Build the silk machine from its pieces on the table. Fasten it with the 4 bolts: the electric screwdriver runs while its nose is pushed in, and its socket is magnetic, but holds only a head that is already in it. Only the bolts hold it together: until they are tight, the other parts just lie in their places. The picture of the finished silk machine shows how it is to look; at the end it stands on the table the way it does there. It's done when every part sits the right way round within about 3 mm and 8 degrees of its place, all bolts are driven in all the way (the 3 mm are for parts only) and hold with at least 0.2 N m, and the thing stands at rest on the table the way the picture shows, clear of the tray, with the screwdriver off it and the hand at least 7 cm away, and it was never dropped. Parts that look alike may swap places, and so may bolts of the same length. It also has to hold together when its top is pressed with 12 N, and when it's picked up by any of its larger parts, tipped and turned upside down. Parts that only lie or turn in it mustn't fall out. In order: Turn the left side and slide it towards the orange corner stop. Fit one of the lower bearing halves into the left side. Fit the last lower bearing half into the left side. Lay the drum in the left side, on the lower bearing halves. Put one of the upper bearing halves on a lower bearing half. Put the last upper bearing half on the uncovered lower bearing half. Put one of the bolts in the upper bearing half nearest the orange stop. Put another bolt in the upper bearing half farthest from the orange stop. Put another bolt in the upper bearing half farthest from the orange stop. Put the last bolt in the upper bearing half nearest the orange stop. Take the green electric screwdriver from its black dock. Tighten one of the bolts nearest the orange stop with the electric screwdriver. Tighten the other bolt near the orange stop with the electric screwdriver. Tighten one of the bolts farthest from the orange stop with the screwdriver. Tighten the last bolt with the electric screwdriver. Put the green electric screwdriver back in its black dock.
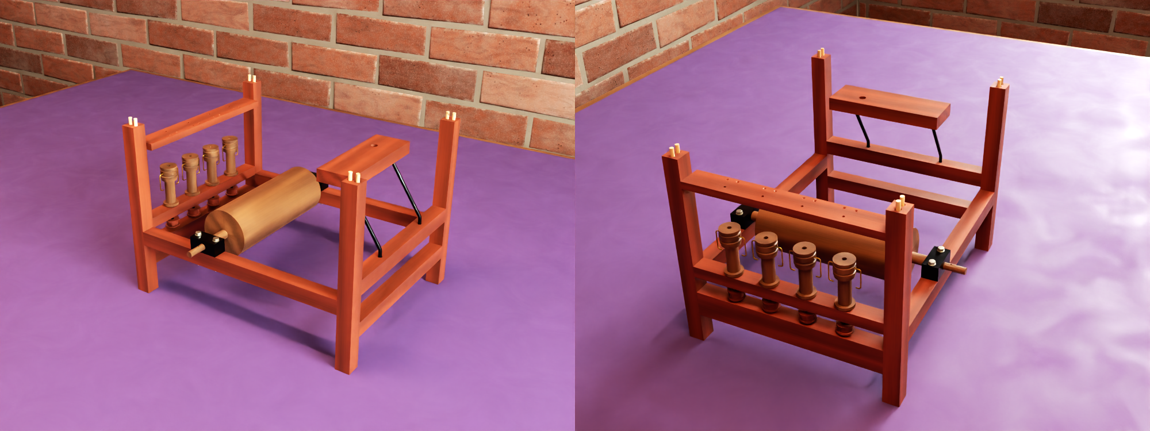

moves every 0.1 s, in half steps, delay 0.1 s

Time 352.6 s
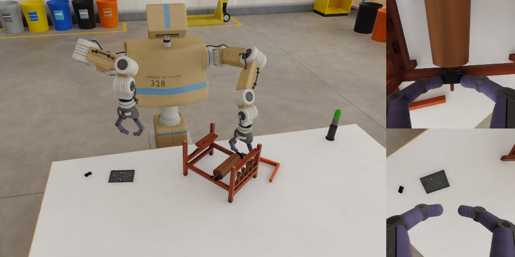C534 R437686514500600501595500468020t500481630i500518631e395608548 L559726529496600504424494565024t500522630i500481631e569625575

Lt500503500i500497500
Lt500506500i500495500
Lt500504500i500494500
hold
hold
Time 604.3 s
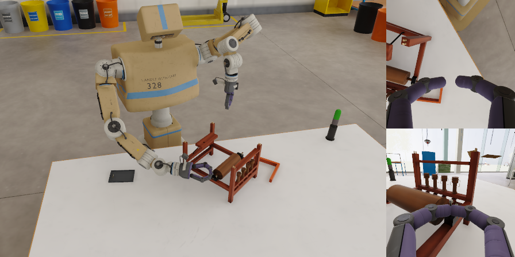C534 R524723493599499483483500401000t500494630i500505631e414694536 L546686572500600500532500595013t500515631i500486630e569602621

hold
hold
R499496502
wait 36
R497496503
hold
hold
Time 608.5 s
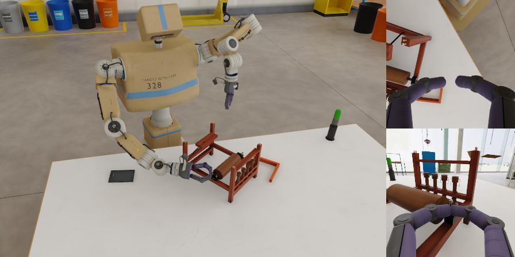C534 R524723493599499483483500401000t500494630i500505631e414694536 L546686572500600500532500595013t500515631i500486630e569602621

hold
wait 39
R499498502501498498500
Rt500503497i500494496
R499498502500500500500t500498499i500501498
Rt500493501i500507500
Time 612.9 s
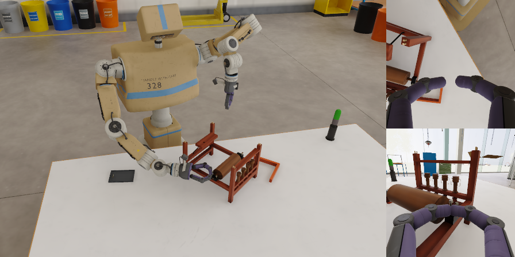C534 R524723493599498484484501401000t500494630i500505630e415694536 L546686572500600500532500595013t500515631i500486630e569602621

Rt500492501i500509501
hold
hold
hold
hold
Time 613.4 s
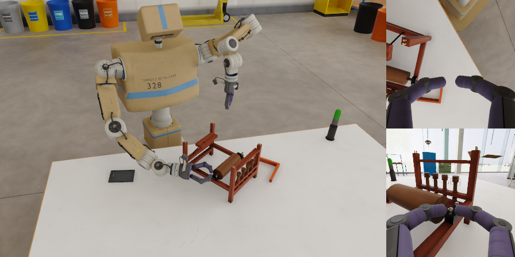C534 R524723493599499484484501401011t500486630i500514631e415694536 L546686572500600500532500595013t500515631i500486630e569602621

hold
hold
hold
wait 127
R490490503
R476480505
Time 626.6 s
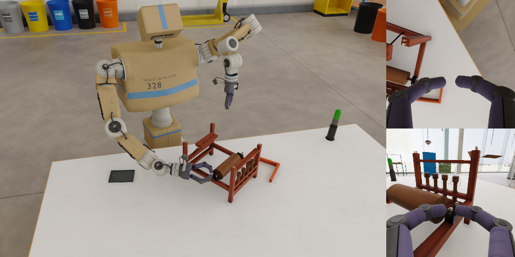C534 R524723493599499484484501401011t500486630i500514631e415694536 L546686572500600500532500595013t500515631i500486630e569602621

R455474504499500504500
R428476502496500516500e408468462
R408482497494498523500
R399488495494498524500
R395492496495498526500
